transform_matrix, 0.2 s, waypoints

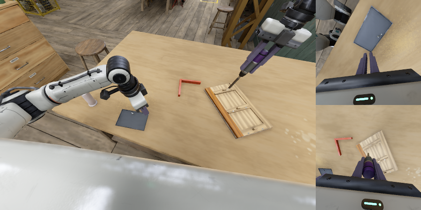R 597 -323 206, -6 15 -99, -24 -96 -13, 29. L 400 107 67, 9 -18 -98, 80 60 -4, 10. Base. Camera 140 10 532, 54 8 -84, 14 -99 0
right matrix: 0.969 -0.239 -0.061 0.597 -0.228 -0.962 0.152 -0.323 -0.095 -0.134 -0.986 0.206; gripper: 0.029
left matrix: -0.592 0.801 0.089 0.400 0.782 0.598 -0.177 0.107 -0.195 -0.035 -0.980 0.067; gripper: 0.010
base: 0.000 0.000 0.000

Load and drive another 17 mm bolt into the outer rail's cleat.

right matrix: 0.960 -0.278 -0.029 0.609 -0.275 -0.957 0.088 -0.336 -0.052 -0.077 -0.996 0.206; gripper: 0.000
left matrix: -0.806 0.588 0.075 0.401 0.574 0.806 -0.144 0.121 -0.145 -0.073 -0.987 0.062
